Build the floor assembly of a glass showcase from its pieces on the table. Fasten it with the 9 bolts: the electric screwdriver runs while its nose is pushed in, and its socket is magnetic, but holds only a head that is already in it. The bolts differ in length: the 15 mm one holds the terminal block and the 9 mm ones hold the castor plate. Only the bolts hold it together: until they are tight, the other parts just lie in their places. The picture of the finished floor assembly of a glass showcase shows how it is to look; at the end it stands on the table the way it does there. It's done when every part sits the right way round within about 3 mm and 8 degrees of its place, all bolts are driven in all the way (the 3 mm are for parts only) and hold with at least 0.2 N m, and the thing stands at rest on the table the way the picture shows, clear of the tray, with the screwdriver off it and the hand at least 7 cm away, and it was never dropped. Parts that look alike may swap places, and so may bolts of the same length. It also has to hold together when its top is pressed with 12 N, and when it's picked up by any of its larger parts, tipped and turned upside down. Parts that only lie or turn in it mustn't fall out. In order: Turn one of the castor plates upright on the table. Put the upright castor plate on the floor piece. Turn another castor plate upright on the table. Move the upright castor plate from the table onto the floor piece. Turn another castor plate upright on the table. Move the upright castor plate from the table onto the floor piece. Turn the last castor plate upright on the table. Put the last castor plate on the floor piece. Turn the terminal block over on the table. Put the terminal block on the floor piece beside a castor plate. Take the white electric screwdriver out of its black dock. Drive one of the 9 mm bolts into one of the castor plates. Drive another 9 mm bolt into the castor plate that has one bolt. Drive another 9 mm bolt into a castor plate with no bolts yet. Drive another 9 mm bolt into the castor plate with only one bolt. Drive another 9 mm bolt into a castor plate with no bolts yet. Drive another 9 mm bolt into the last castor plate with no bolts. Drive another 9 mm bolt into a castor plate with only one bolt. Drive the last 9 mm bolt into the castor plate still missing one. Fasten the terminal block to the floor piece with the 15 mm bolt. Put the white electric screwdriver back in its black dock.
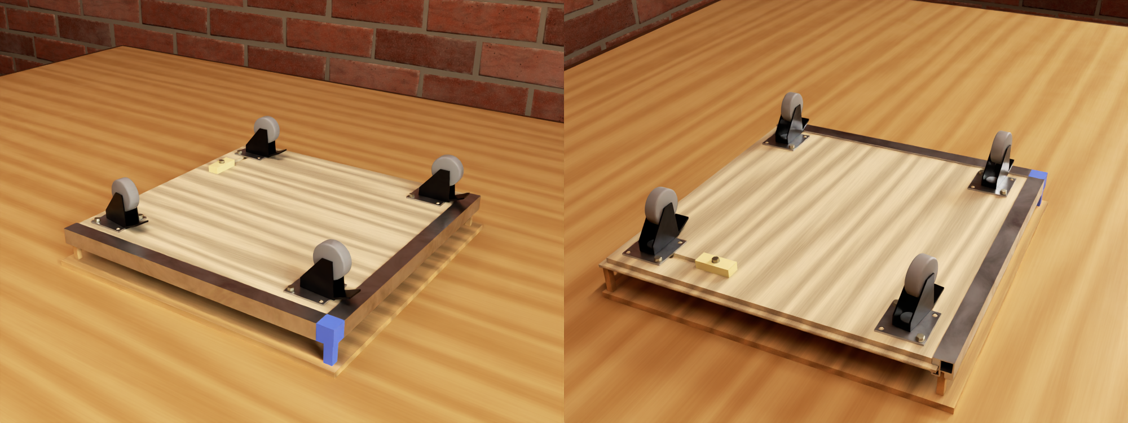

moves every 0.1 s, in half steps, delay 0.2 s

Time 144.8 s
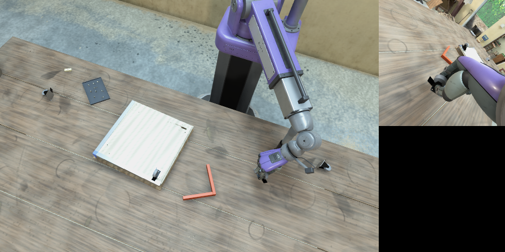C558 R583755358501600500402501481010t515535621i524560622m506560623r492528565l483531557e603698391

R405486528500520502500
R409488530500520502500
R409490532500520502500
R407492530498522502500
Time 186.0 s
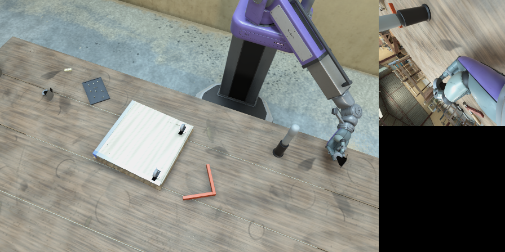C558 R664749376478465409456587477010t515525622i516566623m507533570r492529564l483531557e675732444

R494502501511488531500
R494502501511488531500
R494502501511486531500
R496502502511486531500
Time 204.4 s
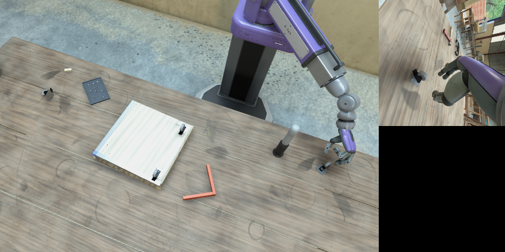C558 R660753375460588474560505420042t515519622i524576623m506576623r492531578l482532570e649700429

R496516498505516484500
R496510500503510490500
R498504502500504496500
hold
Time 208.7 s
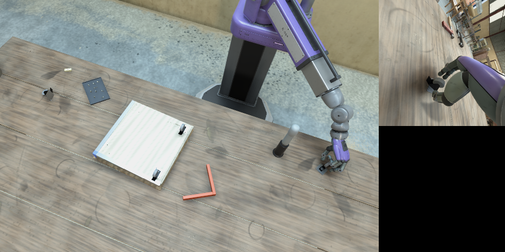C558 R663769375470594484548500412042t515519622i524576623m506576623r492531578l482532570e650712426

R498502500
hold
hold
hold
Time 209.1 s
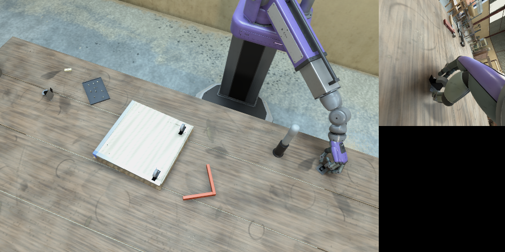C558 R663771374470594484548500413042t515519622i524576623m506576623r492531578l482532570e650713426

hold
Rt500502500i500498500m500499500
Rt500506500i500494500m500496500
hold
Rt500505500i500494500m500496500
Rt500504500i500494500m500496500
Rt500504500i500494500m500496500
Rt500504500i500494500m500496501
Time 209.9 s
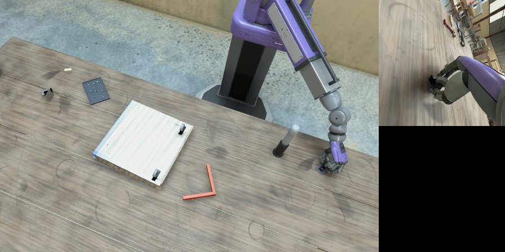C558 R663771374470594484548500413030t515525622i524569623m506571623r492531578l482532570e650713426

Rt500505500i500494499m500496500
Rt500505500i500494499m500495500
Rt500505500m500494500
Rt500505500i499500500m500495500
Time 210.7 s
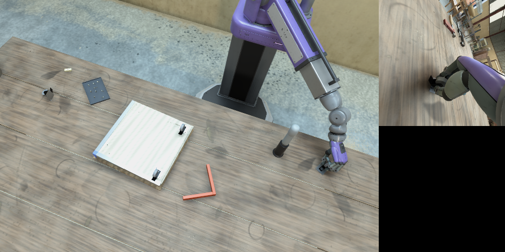C558 R663771374470594484548500413014t515532622i523561623m506560623r492531578l482532570e650713426

Rt502521493i499490497m500493496
Rr500499496l502499496
Rt502518493m499492496r500499496l502500496
Rm499491496r500499496l502500496
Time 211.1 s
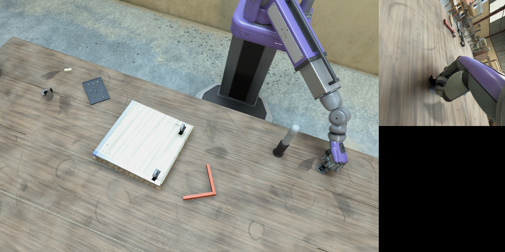C558 R663771374470594484548500413010t515534622i524559622m507560623r492530575l482532567e650713426

Rr500499496l501499496
Rr500499496l500499496
Rr500499496l500499496
Rr500499496
R498496502i498490497r500499496l501500498
R498492502r500500496
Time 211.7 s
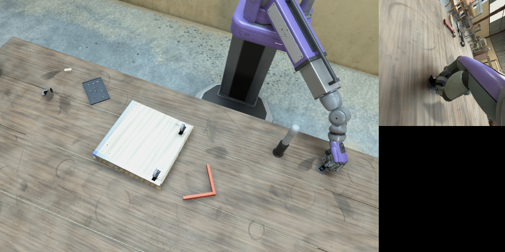C558 R663771374470594484548500413010t515534622i524560622m506560623r492529568l483530559e650713426

R498478500l500501499
R498462500
R488450497498502500500r500501497
R473442492496508498500
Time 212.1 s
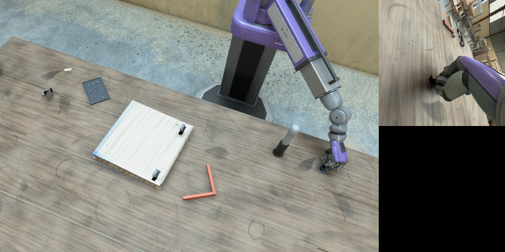C558 R663768374471594484548500412010t515534622i524560622m506560623r492528565l483531557e650710426

R453436486496514496500
R436430478496520496500
R426434476496522496500
R422438475495524494500t503517494
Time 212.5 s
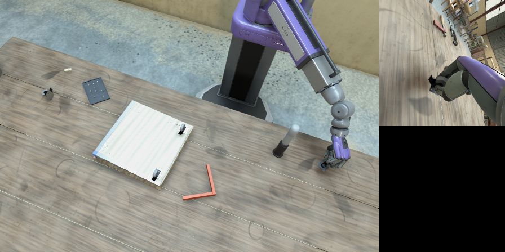C558 R656755372472595484542497409010t515534622i524560622m506560623r492529564l483531557e643699425

R417444479495526494500
R417446485496526496500
R416446491496526496500
R414448497496528496500
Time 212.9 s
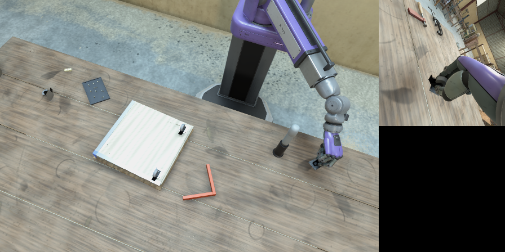C558 R639743367474595486525493403010t516534622i524560622m506560623r492529564l483531557e632690423

R410450498496530496500
R408450498496530496500
R406454498496530496500
R404456498496530496500
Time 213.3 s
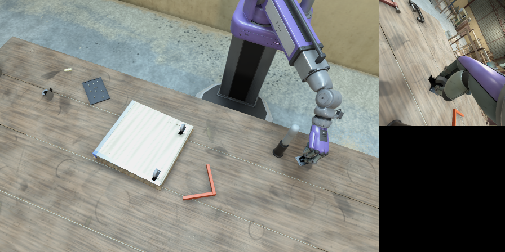C558 R620732366475596490503490401010t516534622i524559622m506560623r492529564l483531557e620681423

R405460502498530496500
R403460508498532496500
R403464512498532496500
R400468514496534496500
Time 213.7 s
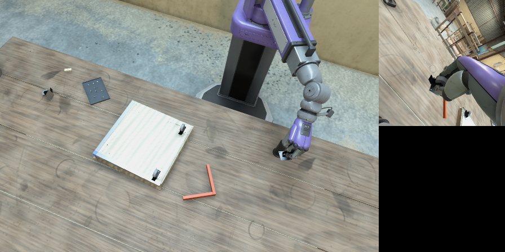C558 R600723366477597494481489402010t516534622i524559622m506560622r492529564l483531557e608674422

R398472513498534496500
R396476515498534496500
R398482515498534496500
R400486516498536496500
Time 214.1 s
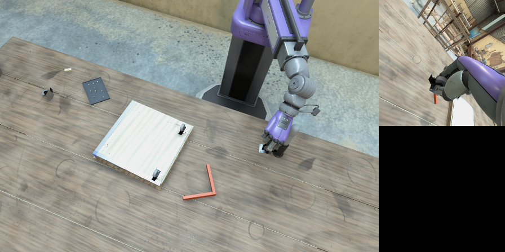C558 R579716369481598497457489410010t516534622i524559622m506559622r492529564l483531557e595669422

R398486519500536496500
R396486523500536496500
R395490527500536498500
R397494531502536498500
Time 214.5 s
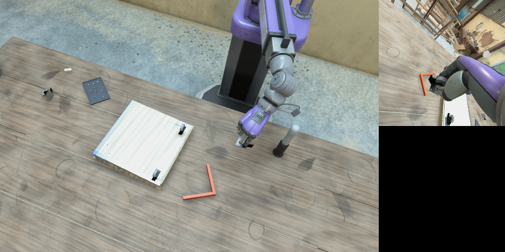C558 R557714372485599501435491424010t516534622i524559622m506559622r492529564l483531557e581666420

R399498536502536496500
R402504538502536496500
R406508540502538498500
R408508538502536498500
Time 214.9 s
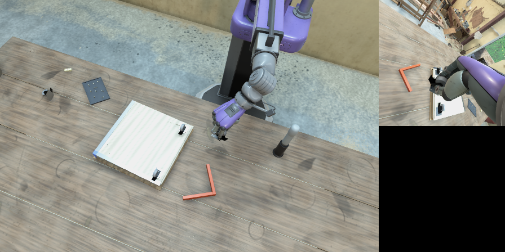C558 R536713379489599505417494444010t516534622i524559622m506559622r492529564l483531557e566665420

R406512540504536498500
R406520544504536498500
R408524546504536498500
R412526549504536498500
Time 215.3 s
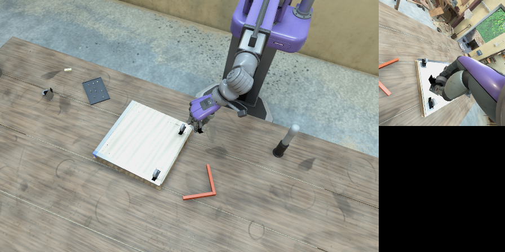C558 R516715388493599510405497469010t516534622i524559622m506559622r492529564l483531557e552667419

R416528549506536499500
R419532551506536499500
R421536552506534499500
R419538551508534497500t502517494
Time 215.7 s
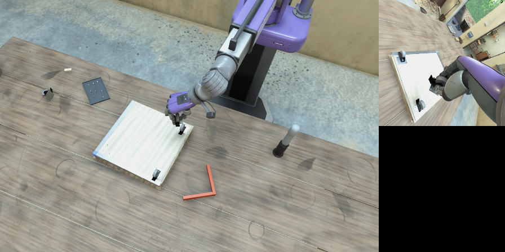C558 R498721398499599514400499495010t516534622i524559622m506559622r492529564l483531557e536672419

R423538552508532497500
R427538554508532499500
R429540560508532499500
R430546566508530499500
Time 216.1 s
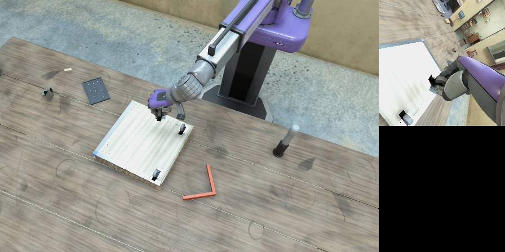C558 R481730410505598518402502520010t516534622i524559622m506559622r492529564l483531557e518679420

R432552567510530499500
R436558565510530497500
R445558562510526497500
R455556560510524497500i498489497
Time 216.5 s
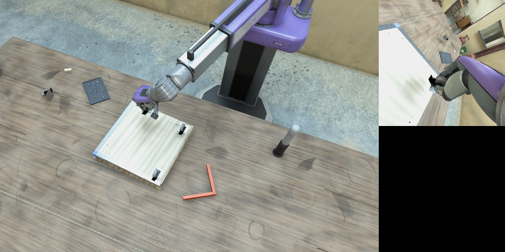C558 R466741424512597523409501542010t516534622i524559622m506559622r492529564l483531557e501689423

R466544551508520497500
R475532536506514499500
R486518521504508500500i498491497
R495506510t502518493m499493497
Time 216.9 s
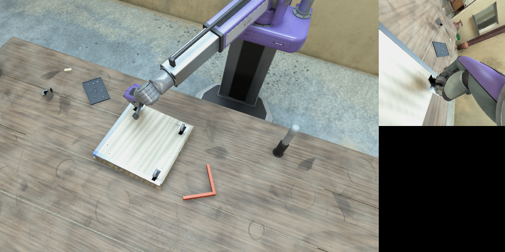C558 R457752435519595526418501557010t516533622i524558622m506559622r492529564l483531557e490699427

hold
hold
R500498500i498490497
hold
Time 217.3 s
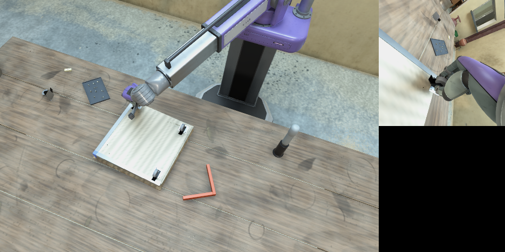C558 R456754437519594527419500559010t515534622i524559622m506559622r492529564l483531557e489700427

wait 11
Rt501517493
hold
hold
hold
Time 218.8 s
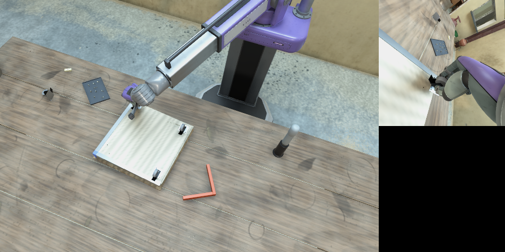C558 R456754437519594527419500558010t515534622i523559622m506559622r492529564l483531557e489700427

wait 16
R500500500
R498510500498498498500
R496518498496498496500
R494524498496498496500
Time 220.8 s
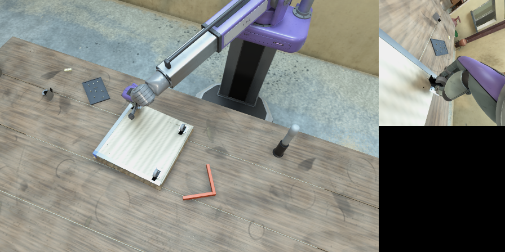C558 R456755437520594527419501558010t515534622i523559622m506559622r492529564l483531557e489701427

R494522499496498498500
R498516502
R500508502
R500504502
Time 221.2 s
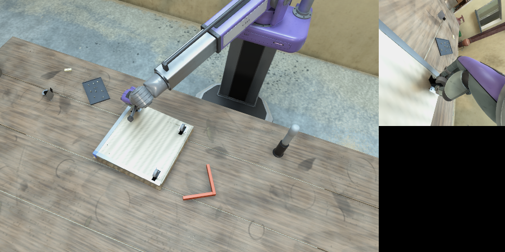C558 R455759436521594525418504557010t515534622i523559622m506559622r492529564l483531557e487704428

hold
R500500502500498500500m500493497
R500500500
R500502498500500500500
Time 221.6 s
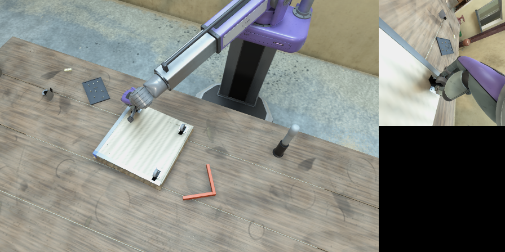C558 R455760436521594525418504557010t515534622i523559622m506559622r492529564l483531557e487705428

R500502498500502500500
R500500498500504500500
hold
R502500500
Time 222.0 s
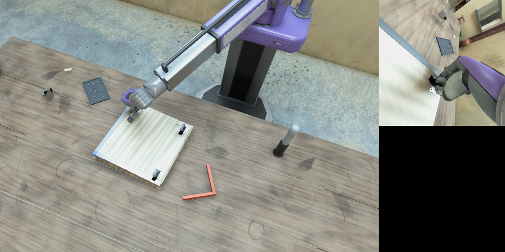C558 R454761436522594525418503558010t515534622i523559622m506559622r492529564l483531557e486705427

R502500502498498500500
hold
R500498500
hold
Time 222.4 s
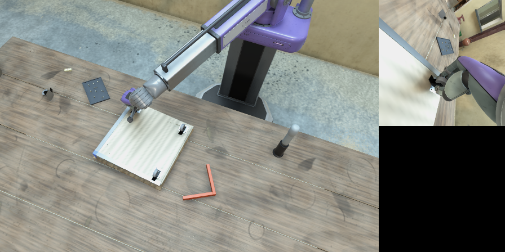C558 R454761436521595525418504557010t515534622i523559622m506559622r492529564l483531557e487705428

hold
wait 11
Rt502517494i499489497
hold
hold
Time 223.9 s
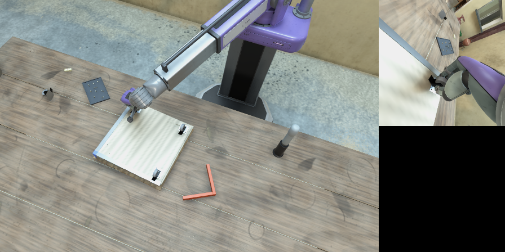C558 R454760436521595525418504557010t515534622i523559622m506559622r492529564l483531557e487705428

Ri498490497
hold
hold
hold
hold
hold
hold
Rt502518493
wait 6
Rm500494498
hold
hold
hold
hold
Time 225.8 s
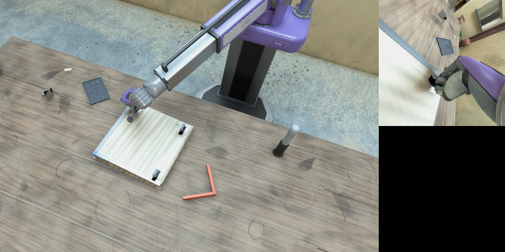C558 R454760436521595525418504557010t515533622i523559622m506559623r492529564l483531557e486705428

hold
Rt502517493
Rt501508498i499495499m500497499r500500499
Rt500499500i500501500m500501500r500499500
Rr499500500
Ri500501500m500501500r500501500
Rt500499500m500501500r500501500
Ri500501500m500501500r500500499
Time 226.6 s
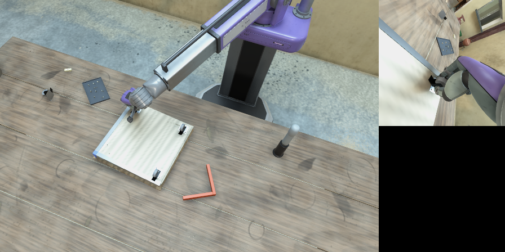C558 R454760436521595525418504557014t515532622i523560622m506560623r492529564l483531557e486705428

Rt500495500i500506501m500505500r500500501l500500501
Rt500493500i500511501m500508500r499500507l500499505
Rt500491499i500514500m500511500r499501506l500500509
Rt500491500i500512500m500511500r499502509l499501510
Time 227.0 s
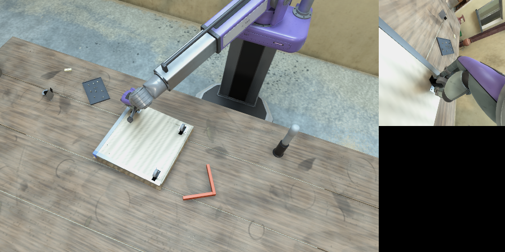C558 R454761436522595525418504557023t515527622i523566623m506565623r492529566l483531558e487705428

Rt500494500m500507500r500501503l500500505
Ri500503499r500501503l500500504
Rr500501503l500501502
Ri500498499l500501502
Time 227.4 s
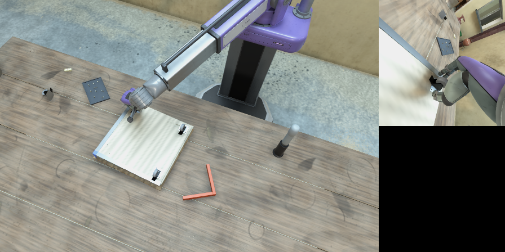C558 R454761436522595525418504557043t515519622i523578624m506576623r492531574l482531567e487705428

Rl500501502
Rr500500501l500501502
Rl500501502
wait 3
R500496502
R500492500
R500484500
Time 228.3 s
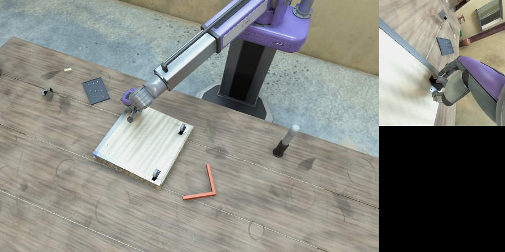C558 R454761436522595525418504557042t515519622i523576623m506576623r492532578l482532570e486705428

R500474498
R500464498
R502456500
R507452507
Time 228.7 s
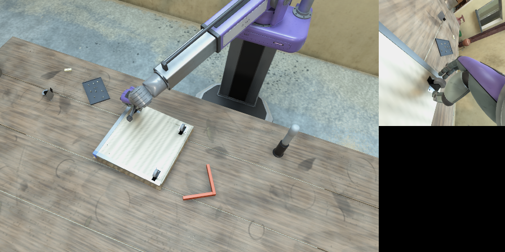C558 R454757436521595524418504557042t515519622i523576623m506576623r492532578l482532570e486701427

R515452515
R516458519
R515470517
R509484511
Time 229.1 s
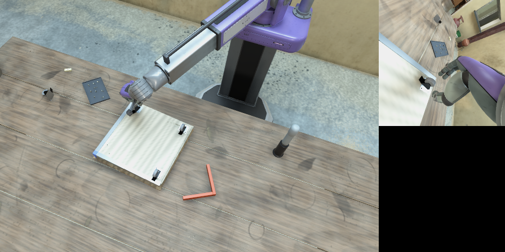C558 R456747437521595524418504557042t515519622i523576623m506576623r492532578l482532570e489692430

hold
hold
hold
hold
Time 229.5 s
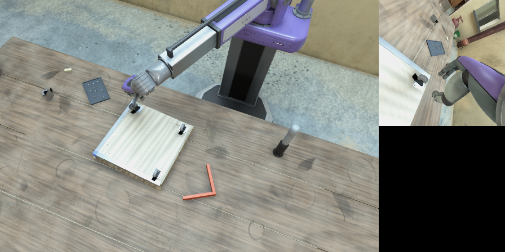C558 R458744439521595524418504557042t515519622i523576623m506576623r492532578l482532570e490691431

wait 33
Rt500497500i499504500m500497499
Rt500489501i497513499m499487495
Rt500479501i495522498m498473482
Rt501479500i495522496m500466469
Rt500482498i495514496m502475471
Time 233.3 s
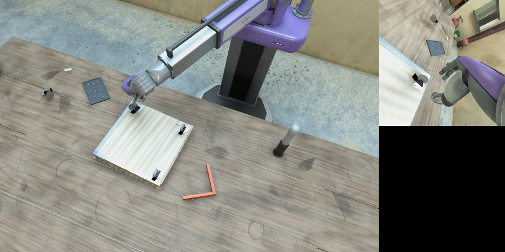C558 R458744439522595525418504557052t515508623i521589622m504561617r492532578l482532570e490691431

hold
Rt500495499
Rm500499497
Rm500500499
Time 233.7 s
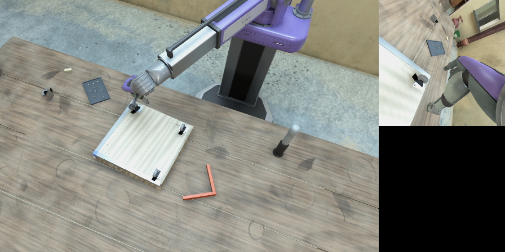C558 R458744439522595525418504557064t515490622i516603619m506537588r492532578l482532570e490691431

hold
Rt500502500i500499500
R498500502500496496500t500506500i500496501
R496500506499492492500t500509500i500493502
R491502509495484486500t500510500i500491502
R489504511492478479500t500511500
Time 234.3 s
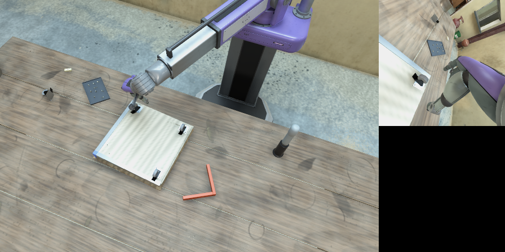C558 R457744439524594525417506555057t515496622i516599620m506537587r492532578l482532570e489690432

R487506511490474475500t500511500i500495501
R487506511490472477500t500511500i500497501
R487504513488472479500t500508500i500494501
R487504517488472481500t500506500i500492501
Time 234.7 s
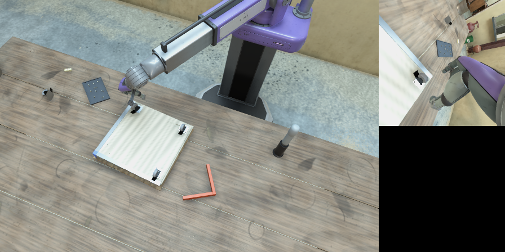C558 R455746441534591525410524538040t515509622i516591622m506537587r492532578l482532570e483689438

R487506517488470481500t500504500i500490501
R489506515487468483500
R489504513487468485500t500497500i500490500m500499499r500499499l500500499
R487504513487468487500t500504499i500485499m500498496r500499496l501499497
